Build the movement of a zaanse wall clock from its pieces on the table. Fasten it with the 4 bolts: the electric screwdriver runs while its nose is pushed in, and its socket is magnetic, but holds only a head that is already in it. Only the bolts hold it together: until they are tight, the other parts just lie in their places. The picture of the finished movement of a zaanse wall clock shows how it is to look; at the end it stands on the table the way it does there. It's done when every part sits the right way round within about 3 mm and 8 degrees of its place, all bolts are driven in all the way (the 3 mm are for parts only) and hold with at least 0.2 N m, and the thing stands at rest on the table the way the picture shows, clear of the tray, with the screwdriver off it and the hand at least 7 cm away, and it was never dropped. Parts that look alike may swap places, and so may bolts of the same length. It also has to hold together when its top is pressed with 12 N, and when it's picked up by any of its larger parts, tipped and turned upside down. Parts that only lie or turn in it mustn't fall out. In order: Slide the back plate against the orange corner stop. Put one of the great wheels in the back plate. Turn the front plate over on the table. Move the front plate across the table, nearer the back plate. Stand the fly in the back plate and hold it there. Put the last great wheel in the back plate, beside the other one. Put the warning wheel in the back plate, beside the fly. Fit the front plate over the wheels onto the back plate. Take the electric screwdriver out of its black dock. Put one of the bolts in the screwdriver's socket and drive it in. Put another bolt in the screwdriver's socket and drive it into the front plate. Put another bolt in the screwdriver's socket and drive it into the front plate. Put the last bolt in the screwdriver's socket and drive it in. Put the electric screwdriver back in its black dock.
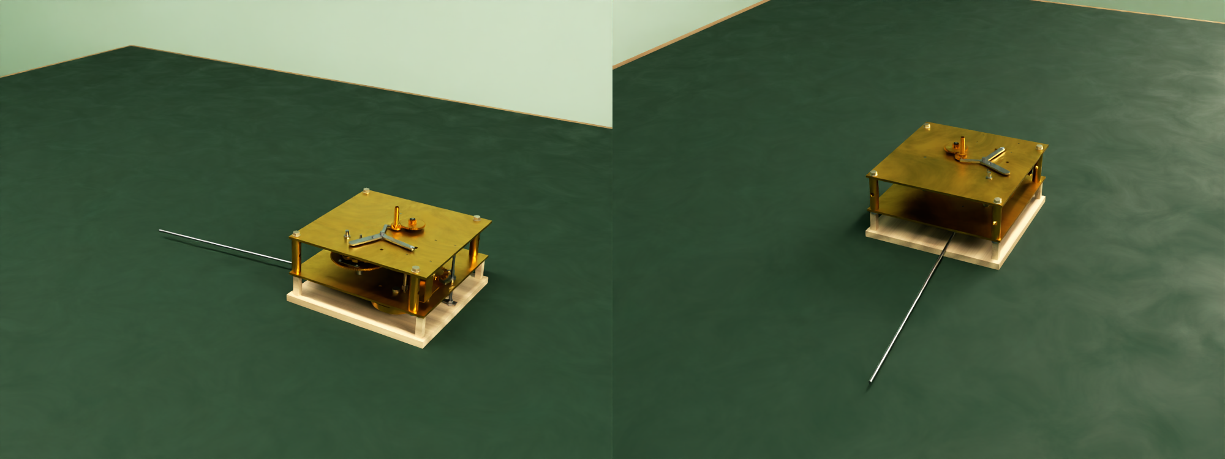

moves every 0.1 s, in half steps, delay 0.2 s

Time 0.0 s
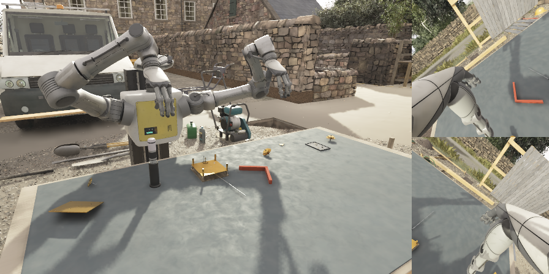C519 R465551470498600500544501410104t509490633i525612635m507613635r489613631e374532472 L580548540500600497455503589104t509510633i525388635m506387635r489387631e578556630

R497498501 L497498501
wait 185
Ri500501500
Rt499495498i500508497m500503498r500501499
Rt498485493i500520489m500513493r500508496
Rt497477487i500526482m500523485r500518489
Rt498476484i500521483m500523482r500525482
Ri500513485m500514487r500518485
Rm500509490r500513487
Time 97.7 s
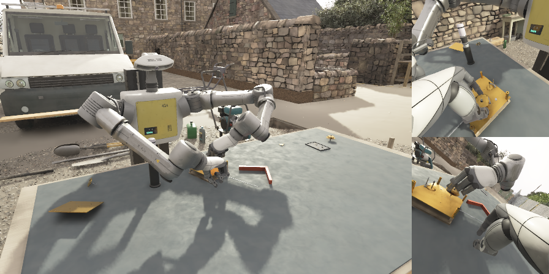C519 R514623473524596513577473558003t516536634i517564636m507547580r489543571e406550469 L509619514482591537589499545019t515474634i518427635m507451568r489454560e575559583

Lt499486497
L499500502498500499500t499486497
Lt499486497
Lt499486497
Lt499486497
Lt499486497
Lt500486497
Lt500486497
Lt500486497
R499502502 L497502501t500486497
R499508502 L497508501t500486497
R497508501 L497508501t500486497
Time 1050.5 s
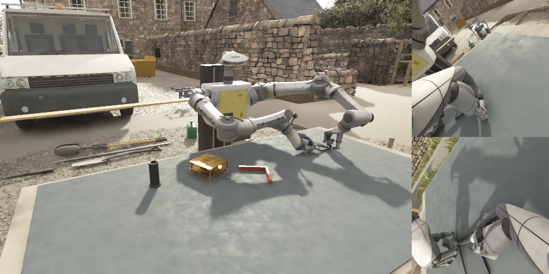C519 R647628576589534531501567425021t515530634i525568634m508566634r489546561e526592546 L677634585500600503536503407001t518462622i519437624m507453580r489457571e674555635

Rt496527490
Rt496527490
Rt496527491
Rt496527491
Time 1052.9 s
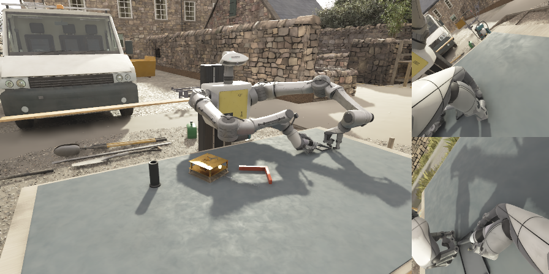C519 R648628576588535531501566425020t515530633i525568634m508565634r489546561e527592546 L677634585500600503536503407001t518462622i519437624m507453580r489457571e674555635

R506502502t497527491i499492498m499495497
Rt497527491
Rt497527490
Rt497528490m499497498
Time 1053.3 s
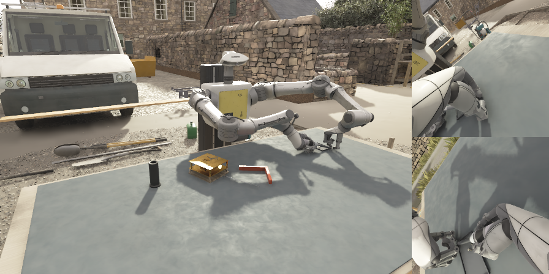C519 R649629576588535532501566425020t515530634i525568634m507564633r489546561e527592546 L677634585500600503536503407001t518462622i519437624m507453580r489457571e674555635

R504502501499502502500t497528490
Rt497528490
Rt497528490m500498499
Rt497528490
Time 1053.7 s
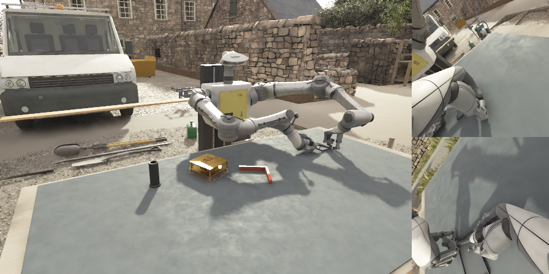C519 R649629576588535532501566425019t515530634i525567634m507563632r489546561e527592546 L677634585500600503536503407001t518462622i519437623m507453580r489457571e674555635

Rt497528490 Li500499501
Rt497528490
Rt497528490i498492497
Rt497528490
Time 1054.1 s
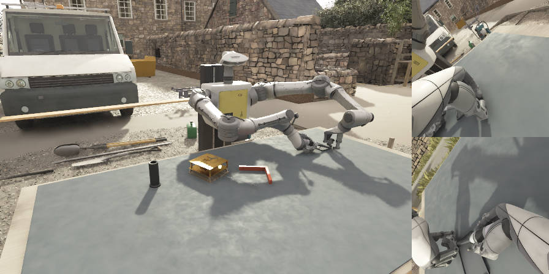C519 R649629576588535532501566425019t515530634i525567634m507563632r489546561e527592546 L677634585500600503536503407001t518462622i519437624m507453580r489457571e674555635

Rt497528490m500499500
R507502500t497528490
Rt497528490i499491497
R507504500t497528490
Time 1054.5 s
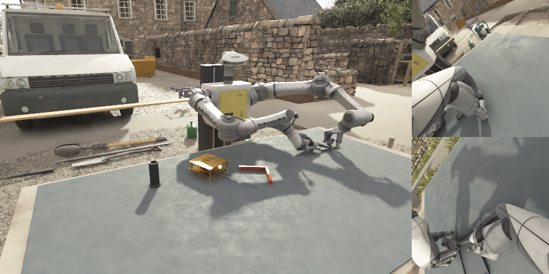C519 R649629576588535532501566425019t515530634i525568634m507563633r489546561e527592546 L677634585500600503536503407001t518462622i519437624m507453580r489457571e674555635

Rt497528490
Rt497528490 Li499499500
Rt497528490
Rt497528490 Li499499501
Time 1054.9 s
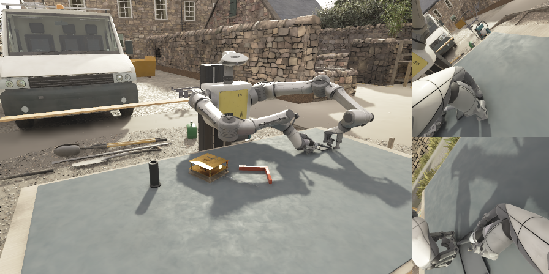C519 R649629576588535532501566425019t515529634i525567634m507563633r489546561e527592546 L677634585500600503536503407001t518462622i519437624m507453580r489457571e674555635

R506502502t497529490
Rt497528490
Rt497528490
Rt497528489
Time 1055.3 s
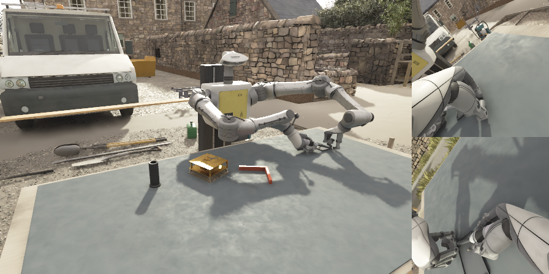C519 R649629576588535532500566425019t515529634i525567634m507563633r489546561e527592546 L677634585500600503536503407001t518462622i519437624m507453580r489457571e674555635

Rt497528490
Rt497528490
Rt497528490
R503502499t497529490m499500500
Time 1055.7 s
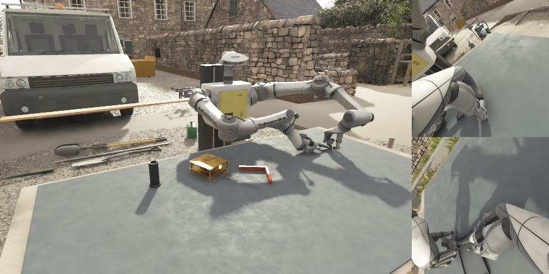C519 R649629576588535531500566425019t515529633i525567634m507563633r489546561e528592546 L677633585500600503536503407001t518462622i519437624m507453580r489457571e674555635

R500500500t497528490
R494498498t497528490
R488496497t497528490
R482492495t496529489
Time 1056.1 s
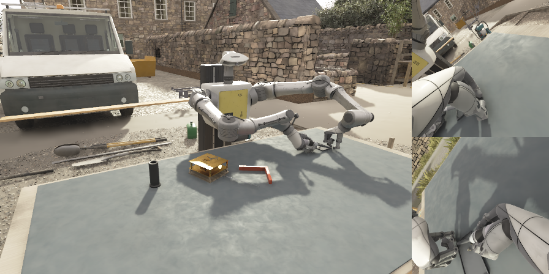C519 R648629576588535532501566425019t515530634i525567634m506563633r489546561e527592546 L677633585500600503536503407001t518462622i519437624m507453580r489457571e674555635

R473486494t496528490 Li499499500
R465480495t496528490
R458476498t496527490
R455478499t496526490m500498499
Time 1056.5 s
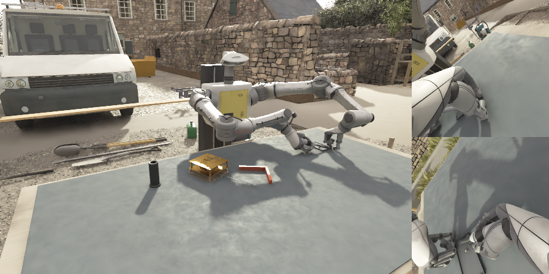C519 R644627575588536531500566425019t515531633i525569634m506564633r489546561e524591545 L677634585500600503536503407001t518462622i518436624m507453580r489457571e674555635

R461480500t495525490
R473486501t495525490i499488496 Li499500500
R483490501t495526490
Rt495526490
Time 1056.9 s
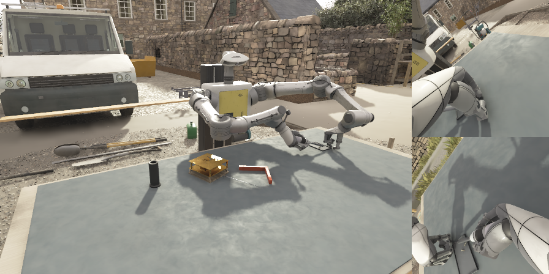C519 R636623575588536530499566425019t516532633i525570634m506564633r489546561e517589542 L677634585500600503536503407001t518462622i519436624m507453580r489457571e674555635

Rt495526490
Rt495525490 Li500501500
Rt495525490
Rt495526490
Rt495526490
Rt495526490
Rt495525490
Rt495525490m501499499
Rt495525490 Li499501499
Rt495526490
Rt495525491m500499500
Rt495525490
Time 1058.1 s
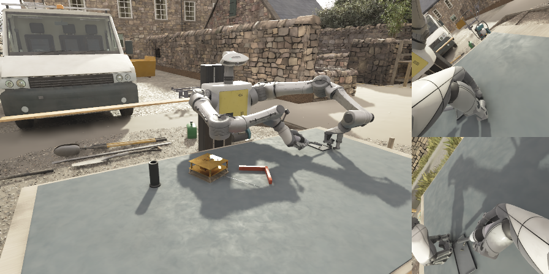C519 R635623574588536531499566425019t516532633i526570634m507565633r489546561e516588541 L677634585500600503536503407001t518462622i519437623m507453580r489457571e674555636

Rt495525490
Rt495525490
Rt495525490 Li499500500
Rt494525490
Rt494525490
Rt494525490
Rt494525490
Rt494525490 Li499500501
Rt494525490
Rt494525490
Rt494525490
Rt494525490
Rt494525490
Rt494525490
Rt494525490
Rt494525490
Rt494525490
Rt494525490
Rt494525490
Rt494525490
Rt494525490
Rt494525490
Rt494525490
Rt494525490
Rt494525490i497487496 Li499499500
Rt494525490
Rt494525490
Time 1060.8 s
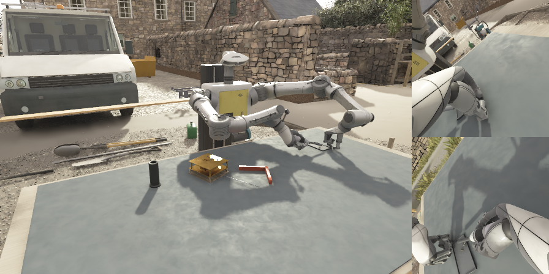C519 R635623574588536531499566425019t516532633i526570634m507565633r489546561e516588541 L677634585500600503536503407001t518462622i519437624m507453580r489457571e674555635

Rt494526490
Rt494526490
Rt494525490
Rt494525490
R497494501t494525490
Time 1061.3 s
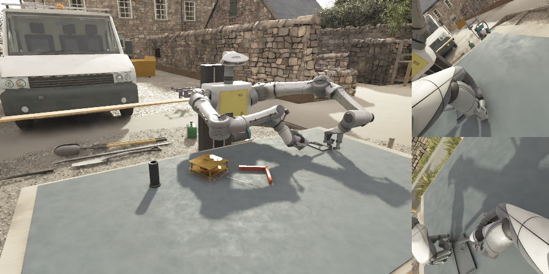C519 R635623574588536531499566425019t516532633i525570634m507565633r489546561e516588541 L677634585500600503536503407001t518462622i519437624m507453580r489457571e674555635

R498484503t493526490
R499472502499498502500t493526490
R498462499496492509500t493525490i499487496
R501458496494484520500t493525490
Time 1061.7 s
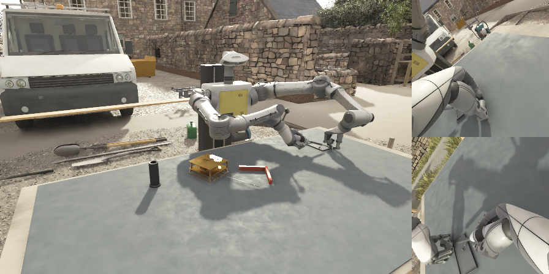C519 R635621575588536531499566425019t516532633i525570634m507565633r489546561e516587541 L677634585500600503536503407001t518462622i519437624m507453580r489457571e674555635

R504460491489474531500t493525490
R505464489487468537500t493525490
R505466489484466538500t493525490
R507466490482466538500t493525490
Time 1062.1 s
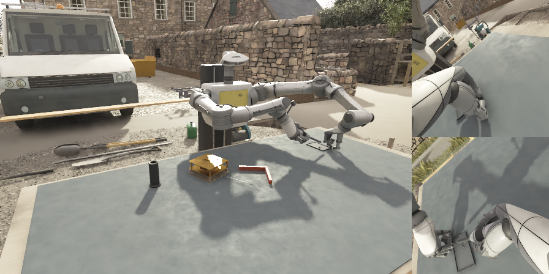C519 R636614574576552540499561421019t516532633i526570634m507565633r489546561e519576541 L677634585500600503536503407001t518462622i519437624m507453580r489457571e674555635

R507470490480466537500t493525490
R507472493478466536500t493525490 Li499500501
R507472493477466535500t493525490
R507472493473466533500t493525490
